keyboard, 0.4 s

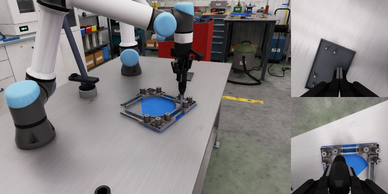R 149 341 917, 0 100 1, -70 1 -72, 34. L 218 484 1376, 2 100 -6, -100 1 -3, 0. Camera 1283, -2 43 90, 100 4 0

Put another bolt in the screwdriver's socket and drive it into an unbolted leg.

R> x9
